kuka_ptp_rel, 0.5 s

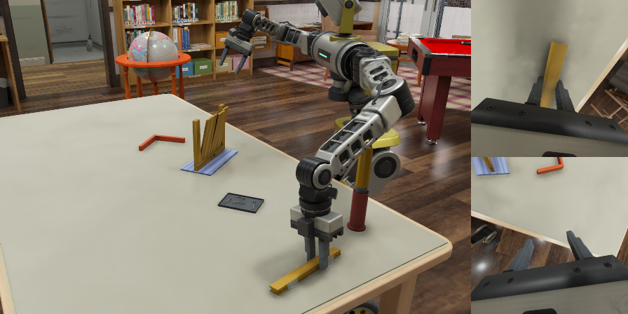R joints 85 82 -63 130 -95 90 -14, 389 -320 257, 42 1 -91, 79 -50 37, 66. L joints 82 79 -111 56 -83 67 9, 337 668 15, -7 12 -99, -52 84 14, 24. Torso joints 359. Base. Camera 653 1447 613, -15 -91 -39, -99 16 0

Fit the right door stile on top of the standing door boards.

R: PTP_REL {A1 -0.12, A2 0.45, A3 -0.03, A4 0.02, A5 0.10, A6 -0.36, A7 -0.32}
L: PTP_REL {A1 4.09, A2 2.97, A3 1.94, A4 4.02, A5 -3.87, A6 4.55, A7 1.57}
L: GRIP(0.0)
